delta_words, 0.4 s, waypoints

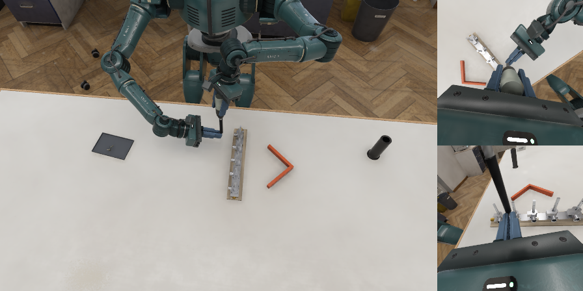R -29 915 601, 92 38 6, 7 -1 -100, 3. L -22 757 599, -21 97 -14, -55 0 84, 32. Base. Camera 1035, -3 86 52, 100 3 0

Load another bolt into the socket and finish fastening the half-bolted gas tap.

R down 1 away 1 open 7 L up 2 tipaway 0 close 32
